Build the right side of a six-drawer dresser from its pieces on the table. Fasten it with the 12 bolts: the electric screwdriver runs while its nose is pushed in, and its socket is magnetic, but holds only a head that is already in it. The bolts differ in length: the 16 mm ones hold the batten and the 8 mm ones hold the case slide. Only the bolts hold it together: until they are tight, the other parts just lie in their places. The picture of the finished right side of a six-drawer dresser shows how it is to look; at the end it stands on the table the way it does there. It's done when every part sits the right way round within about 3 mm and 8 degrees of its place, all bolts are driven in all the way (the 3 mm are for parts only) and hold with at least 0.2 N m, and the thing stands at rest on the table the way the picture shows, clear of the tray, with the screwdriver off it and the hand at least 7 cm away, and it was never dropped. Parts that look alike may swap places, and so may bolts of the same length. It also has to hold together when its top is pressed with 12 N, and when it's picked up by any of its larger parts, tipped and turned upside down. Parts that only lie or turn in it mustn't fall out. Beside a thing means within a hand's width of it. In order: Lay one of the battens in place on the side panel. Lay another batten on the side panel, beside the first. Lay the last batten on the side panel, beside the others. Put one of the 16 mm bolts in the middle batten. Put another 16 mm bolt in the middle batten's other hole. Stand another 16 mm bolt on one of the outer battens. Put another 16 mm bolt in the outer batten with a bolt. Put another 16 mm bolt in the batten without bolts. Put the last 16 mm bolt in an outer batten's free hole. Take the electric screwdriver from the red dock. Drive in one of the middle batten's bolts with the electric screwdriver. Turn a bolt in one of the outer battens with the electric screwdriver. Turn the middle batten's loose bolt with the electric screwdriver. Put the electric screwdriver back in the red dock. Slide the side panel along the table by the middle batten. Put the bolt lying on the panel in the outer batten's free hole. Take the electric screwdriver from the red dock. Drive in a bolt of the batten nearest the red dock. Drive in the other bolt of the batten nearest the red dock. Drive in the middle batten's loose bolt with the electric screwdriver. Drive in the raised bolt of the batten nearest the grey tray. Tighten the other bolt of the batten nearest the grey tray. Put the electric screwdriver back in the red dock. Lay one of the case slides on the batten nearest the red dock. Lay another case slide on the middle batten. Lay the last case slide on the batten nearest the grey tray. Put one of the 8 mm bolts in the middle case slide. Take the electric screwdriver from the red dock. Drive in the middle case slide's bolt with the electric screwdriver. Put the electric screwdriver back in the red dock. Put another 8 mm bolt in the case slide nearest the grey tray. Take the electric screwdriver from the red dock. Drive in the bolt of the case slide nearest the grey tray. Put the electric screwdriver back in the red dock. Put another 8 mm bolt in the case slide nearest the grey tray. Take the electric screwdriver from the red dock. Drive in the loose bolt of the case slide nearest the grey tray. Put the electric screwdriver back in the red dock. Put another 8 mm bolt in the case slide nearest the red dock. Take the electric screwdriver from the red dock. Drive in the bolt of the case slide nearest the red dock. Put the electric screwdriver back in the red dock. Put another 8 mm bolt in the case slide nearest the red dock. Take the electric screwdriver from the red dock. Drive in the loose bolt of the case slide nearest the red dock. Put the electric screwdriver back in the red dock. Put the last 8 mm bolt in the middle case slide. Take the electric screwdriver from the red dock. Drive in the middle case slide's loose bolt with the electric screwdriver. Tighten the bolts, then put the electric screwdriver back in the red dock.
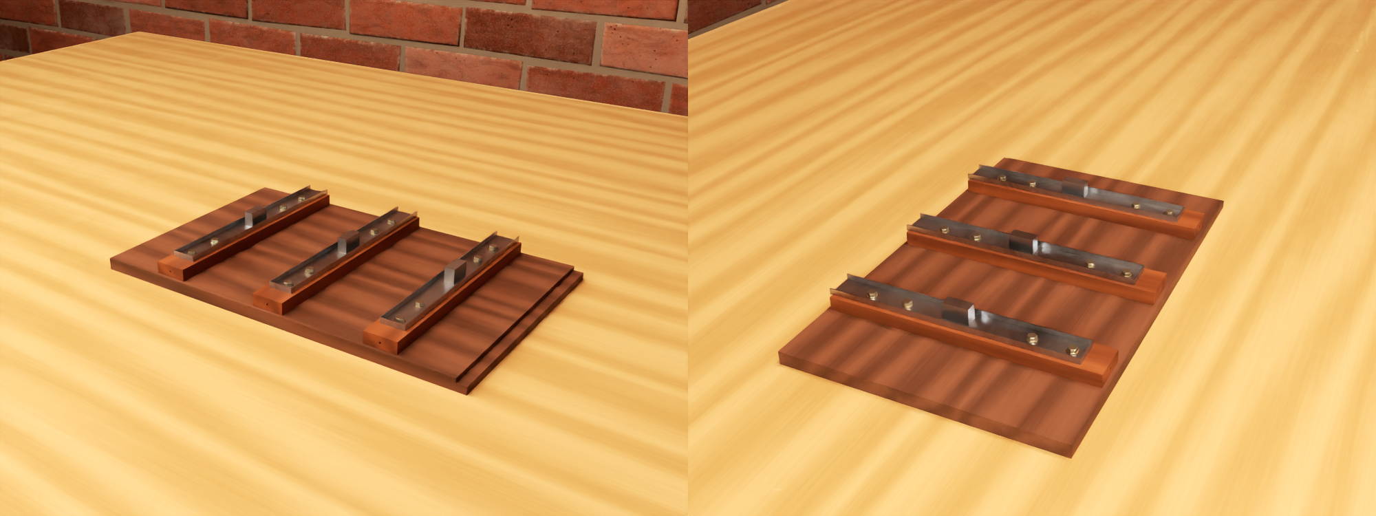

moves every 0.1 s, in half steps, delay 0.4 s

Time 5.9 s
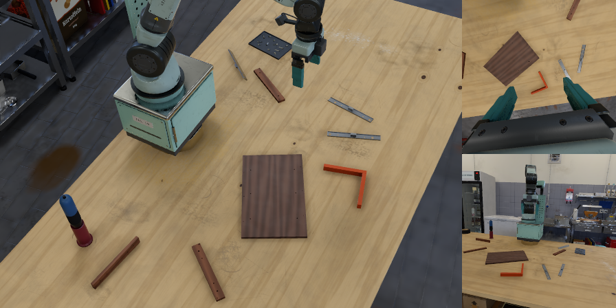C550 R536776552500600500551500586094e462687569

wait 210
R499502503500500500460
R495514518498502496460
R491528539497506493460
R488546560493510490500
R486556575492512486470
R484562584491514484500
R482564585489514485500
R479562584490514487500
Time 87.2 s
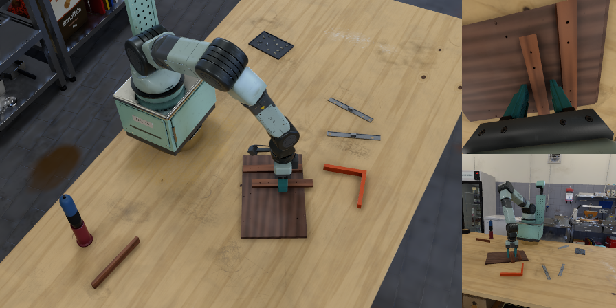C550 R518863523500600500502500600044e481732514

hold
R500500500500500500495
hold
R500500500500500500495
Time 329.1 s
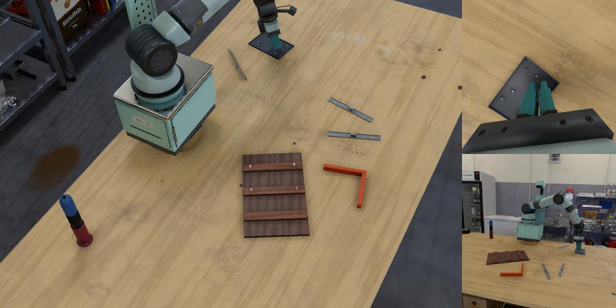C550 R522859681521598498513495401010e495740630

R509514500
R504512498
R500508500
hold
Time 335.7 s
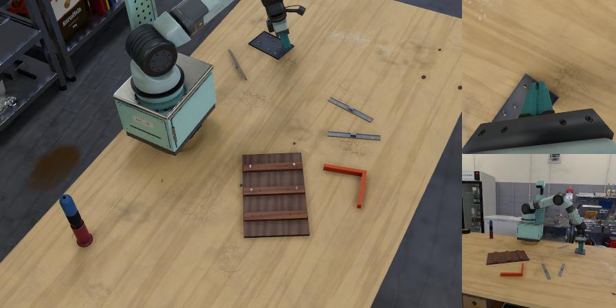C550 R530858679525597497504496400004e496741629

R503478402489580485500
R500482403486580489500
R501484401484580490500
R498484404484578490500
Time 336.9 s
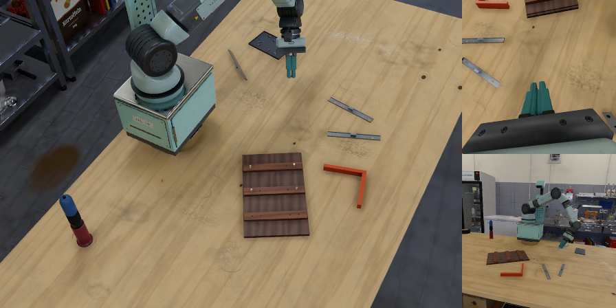C550 R530845621495582442400498505004e496732623

R483494405486578513500
R483492405489578514500
R483492405490580516500
R484494406492578517500
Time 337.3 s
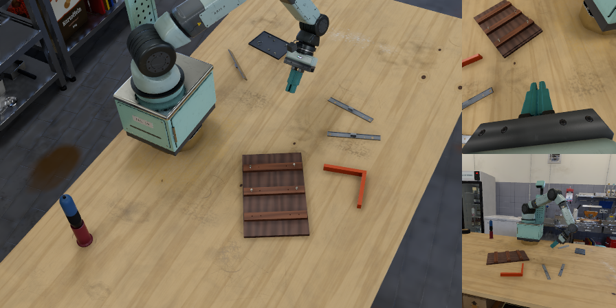C550 R528843601460574445418498557004e505736611

R481496405495580518500
R480496408497580517500
R477496411501578517500
R475498411504578518500
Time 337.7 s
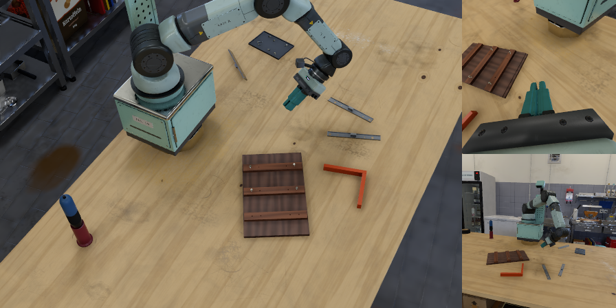C550 R524842582429564471461498592004e512742592

R475498411506576517500
R475500411507576516500
R475500411508578514500
R473502411510578513500
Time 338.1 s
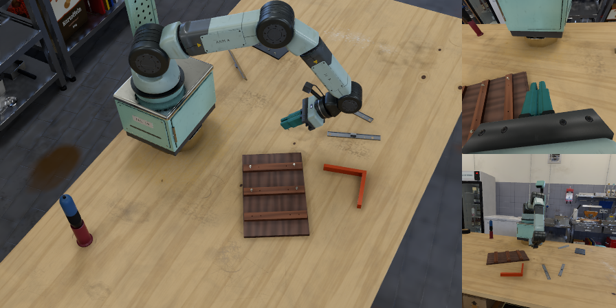C550 R520841562417554515517499598004e515749567

R473504411514580511500
R473508416516578510500
R470506415517578508500
R469506417517576503500
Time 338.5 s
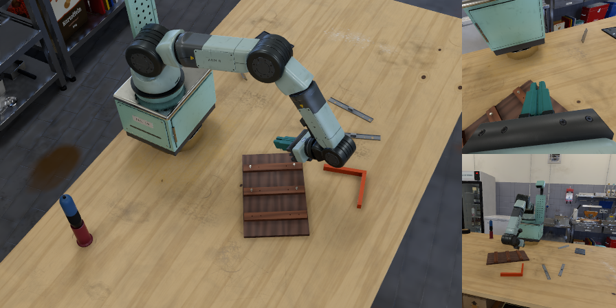C550 R514841544433543560566499575004e509755540

R469506417518578501500
R468510416518580501500e388520408
R472510418517576499500
R470512419515574495500
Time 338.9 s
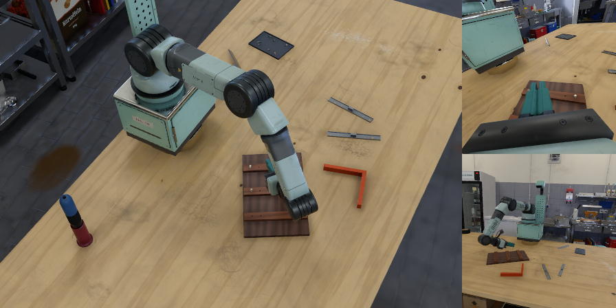C550 R508842526474531591596500527004e494761515

R472512429515568493500
R474516439510560493500
R480526452508548494500
R489532470505530496500
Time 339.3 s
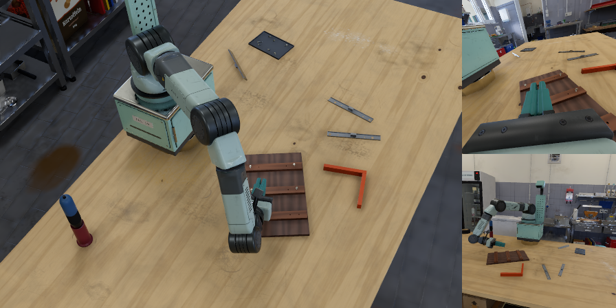C550 R501844508527519594596500472004e472765497

R493534485504514498500
R498526496
hold
hold
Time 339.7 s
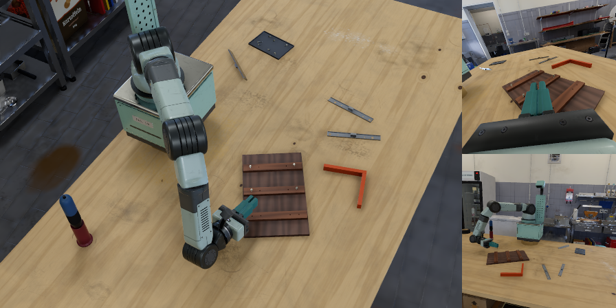C550 R496847496565509575576500435004e454769490

hold
hold
hold
hold
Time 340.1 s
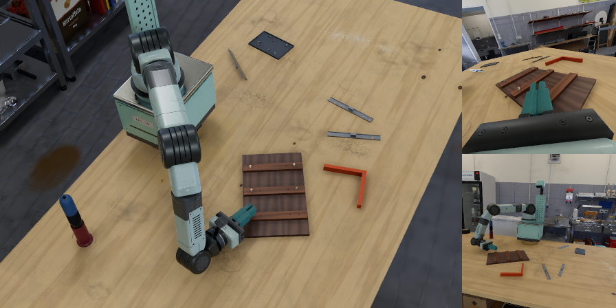C550 R495853494570508571571500430004e451775489

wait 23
R500502500
R500506500
R500508500
R500506500
R500504500
R500504500
R500506500
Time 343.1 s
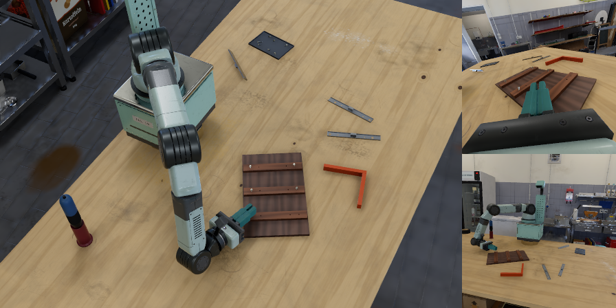C550 R495853494570508571572500430004e452775489

R500506500
R499506498
R499504498
R499506498
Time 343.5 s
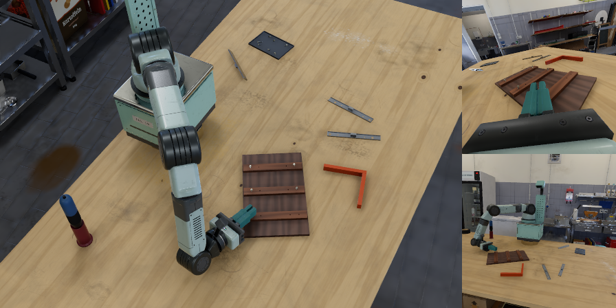C550 R495854494570508571572500430004e451776489

hold
R500502500
hold
hold
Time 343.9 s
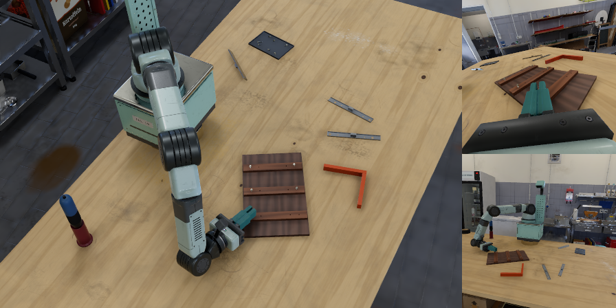C550 R495855493570508571572500430004e451778489

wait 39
R500500500500502500514
R500500500500502500509
R500500500500500500500
hold
hold
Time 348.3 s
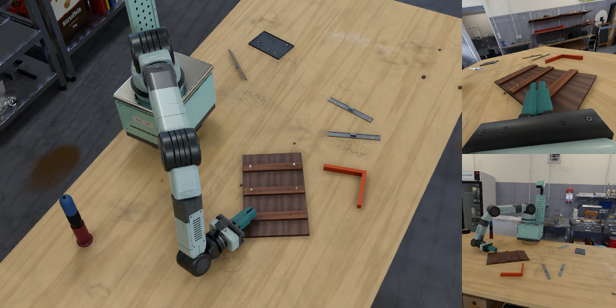C550 R495856493570508571572500430004e451778489

R501484502
R502466504498498501495
R508458523495490502500
R516466550490480507497
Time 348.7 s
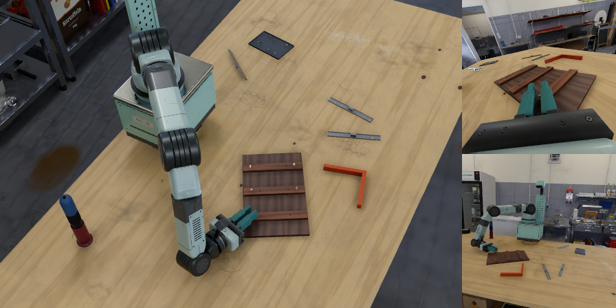C550 R495856493570508571571500430013e451778489

R527472578485470511500
R531474596482462513500
R531478607480458514500
R530484609477458513500
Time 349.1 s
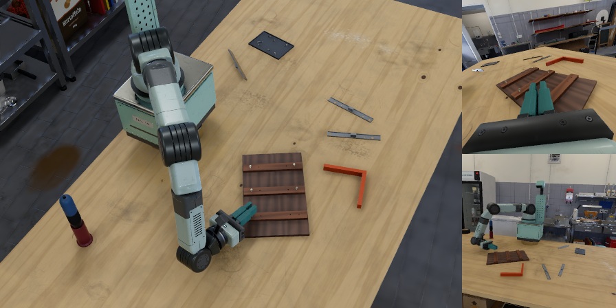C550 R495850495568509573573499432007e453771489

R530486609476458509500e588432572
R530486609477458506500
R526490609477458506500
R524492610477460506500
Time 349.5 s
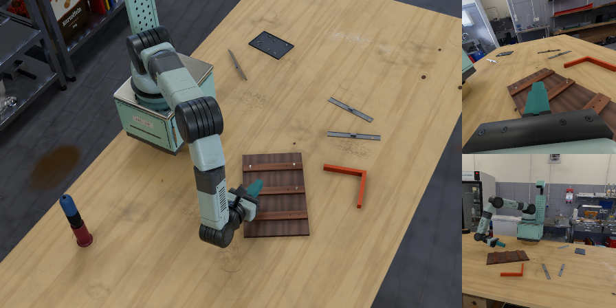C550 R502845513547524585587499451000e468756496

R522494611476460505500
R520496607477460502500
R520496607477462497500
R520496607477462497500
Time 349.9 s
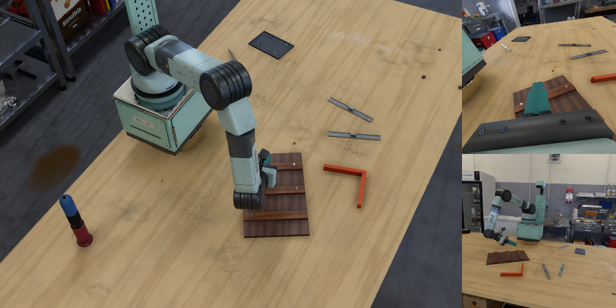C550 R508842536520541589598499479000e484742512

R519498610479462497500
R517500609478462495500e531468611
R513502606479464492500
R511502607479464492500
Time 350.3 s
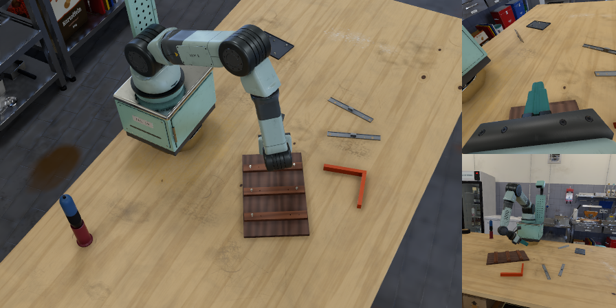C550 R513841558495556583600499507000e496732531

R510504608481464491500
R509504610480462489500
R507506607482464489500
R504506610481464487500
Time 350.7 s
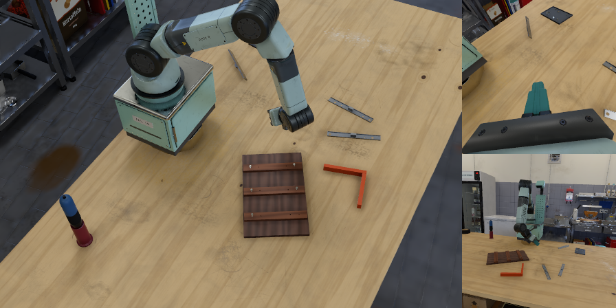C550 R517841580476568569594499533000e502725553

R501508607483466486500
R500508610484464483500
R497510605485464482500
R497510605488464483500
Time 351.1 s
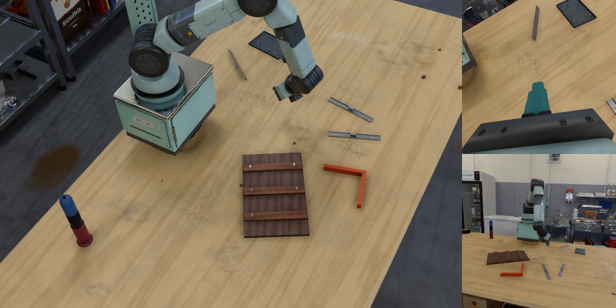C550 R519842603465579551582499557000e504722575

R496514607488466483500e468512607
R493514611487464482500
R492514607488464479500
R489514611490464478500
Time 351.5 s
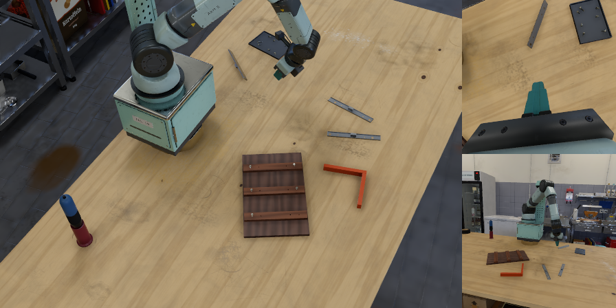C550 R519844625464588531565499576000e501721597

R489514606493464479500
R486516610494464478500
R485522606496464477500
R483524607496464477500
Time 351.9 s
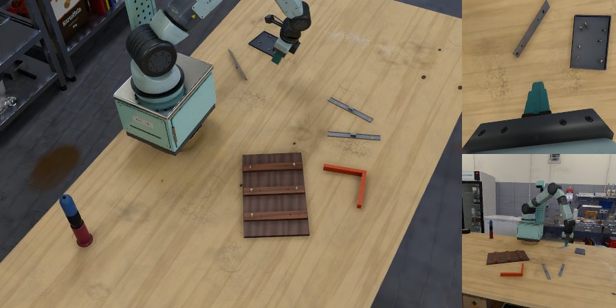C550 R518847648470594515543500590000e494724619

R482526601499464478500
R481526592500468480500
R484524576501474482500
R486524566501478484500
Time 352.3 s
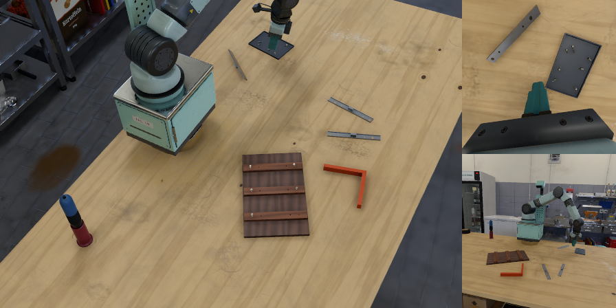C550 R516850670482598504518500598000e484730636

R494522540502486490500
R496524524500492496500
R500516509
hold
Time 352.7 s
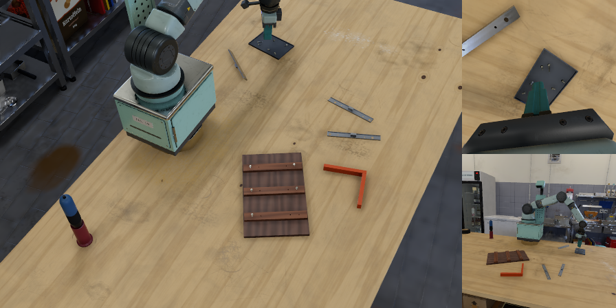C550 R512855690495600500495500600000e475738648

hold
hold
hold
hold
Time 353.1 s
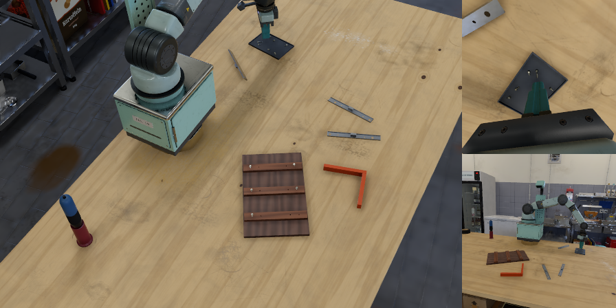C550 R511860696500600500488500599000e472744652

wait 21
R489502501
R470504501
R456504500
R453504499
R466508498
R478514499
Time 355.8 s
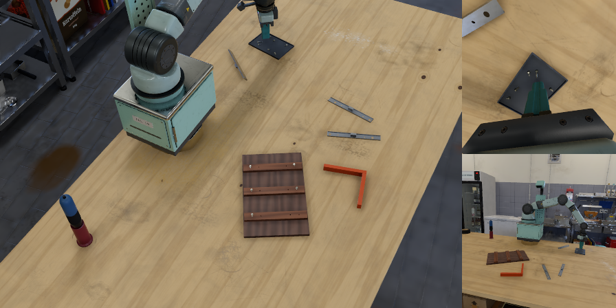C550 R510860696500600500488500599000e472743652

R494512501
hold
R500502500
hold
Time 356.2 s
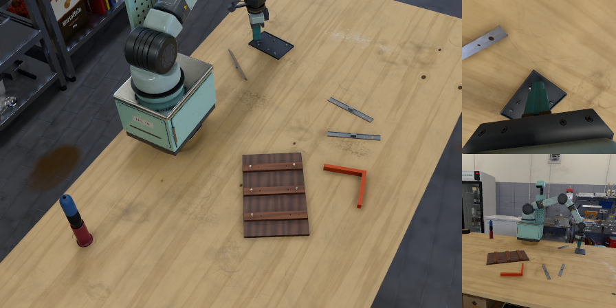C550 R502861696500600500488500599000e468741654

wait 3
R500504500
R500506500
hold
hold
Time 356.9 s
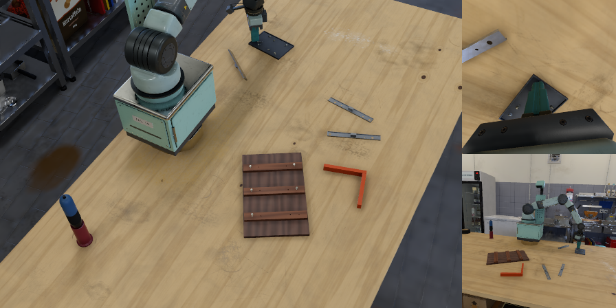C550 R501863696500600500488500599000e467742654

hold
hold
hold
hold
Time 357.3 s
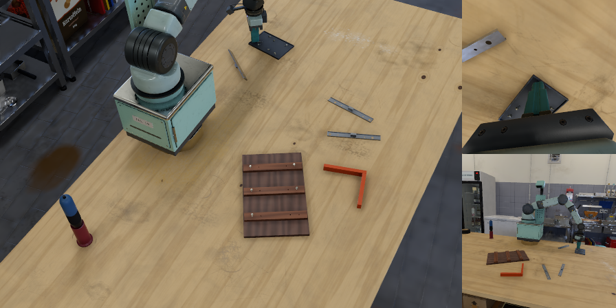C550 R501863696500600500488500599000e467743654

R500502500
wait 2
R502502499
R507502501
R512502501
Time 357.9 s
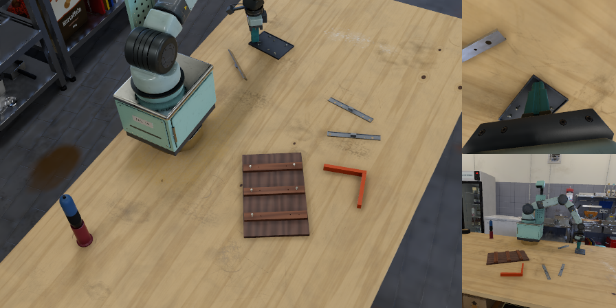C550 R501863696500600500488500599000e467743654

R513502500
R513502500
R513502500
R512502501
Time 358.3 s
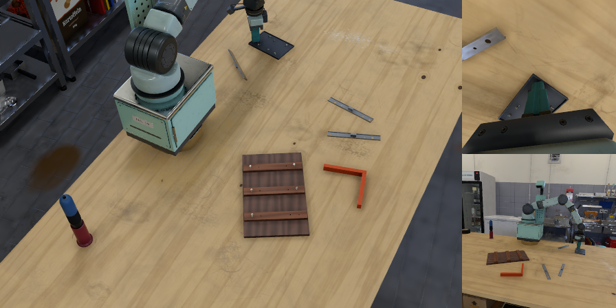C550 R502863696500600500488500599000e468743654

R512502501
R512502503
R513502500
R513502500
